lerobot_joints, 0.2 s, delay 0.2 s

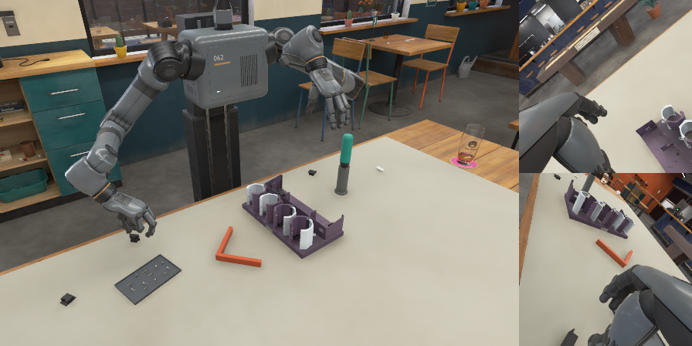R joints -28 35 29 114 78 -84 -64, 323 -464 64, 0 1 -100, 64 77 1, 46, tips 16 16 123, 26 78 125, 6 78 125, -13 40 67. L joints 47 43 -38 137 40 -112 71, 485 77 341, 0 0 -100, -100 0 0, 96, tips 17 13 122, 29 -106 123, 6 -107 125, -18 -107 121. Torso joints 678. Base. Camera 1192 -603 731, -72 47 -51, 55 84 -1
{"right_j1.pos": -27.9, "right_j2.pos": 34.8, "right_j3.pos": 29.4, "right_j4.pos": 114.0, "right_j5.pos": 78.2, "right_j6.pos": -84.3, "right_j7.pos": -64.4, "right_grip.pos": 48, "right_thumb_x.pos": 16.4, "right_thumb_y.pos": 15.6, "right_thumb_z.pos": 123.4, "right_index_x.pos": 26.4, "right_index_y.pos": 78.3, "right_index_z.pos": 125.1, "right_middle_x.pos": 5.6, "right_middle_y.pos": 77.9, "right_middle_z.pos": 124.5, "right_ring_x.pos": -13.1, "right_ring_y.pos": 40.3, "right_ring_z.pos": 66.8, "left_j1.pos": 47.1, "left_j2.pos": 43.0, "left_j3.pos": -37.8, "left_j4.pos": 136.8, "left_j5.pos": 39.7, "left_j6.pos": -111.9, "left_j7.pos": 70.8, "left_grip.pos": 100, "left_thumb_x.pos": 16.9, "left_thumb_y.pos": 12.6, "left_thumb_z.pos": 122.0, "left_index_x.pos": 29.1, "left_index_y.pos": -106.0, "left_index_z.pos": 123.5, "left_middle_x.pos": 5.6, "left_middle_y.pos": -106.9, "left_middle_z.pos": 124.6, "left_ring_x.pos": -18.0, "left_ring_y.pos": -107.0, "left_ring_z.pos": 121.0, "t1.pos": 677.8, "forward.pos": 0.0, "left.pos": 0.0, "turn_left.pos": 0.0}

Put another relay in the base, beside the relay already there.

{"right_j1.pos": -27.9, "right_j2.pos": 34.1, "right_j3.pos": 28.7, "right_j4.pos": 112.9, "right_j5.pos": 76.3, "right_j6.pos": -82.4, "right_j7.pos": -64.2, "right_grip.pos": 48, "right_thumb_x.pos": 16.5, "right_thumb_y.pos": 15.5, "right_thumb_z.pos": 123.4, "right_index_x.pos": 26.5, "right_index_y.pos": 78.3, "right_index_z.pos": 125.0, "right_middle_x.pos": 5.6, "right_middle_y.pos": 78.0, "right_middle_z.pos": 124.5, "right_ring_x.pos": -13.2, "right_ring_y.pos": 39.9, "right_ring_z.pos": 66.7, "left_j1.pos": 47.1, "left_j2.pos": 43.0, "left_j3.pos": -37.8, "left_j4.pos": 136.8, "left_j5.pos": 39.7, "left_j6.pos": -111.9, "left_j7.pos": 70.8, "left_grip.pos": 100, "left_thumb_x.pos": 16.9, "left_thumb_y.pos": 12.6, "left_thumb_z.pos": 122.0, "left_index_x.pos": 29.1, "left_index_y.pos": -106.0, "left_index_z.pos": 123.5, "left_middle_x.pos": 5.6, "left_middle_y.pos": -106.9, "left_middle_z.pos": 124.6, "left_ring_x.pos": -18.0, "left_ring_y.pos": -107.0, "left_ring_z.pos": 121.0, "t1.pos": 677.8, "forward.pos": 0.0, "left.pos": 0.0, "turn_left.pos": 0.0}
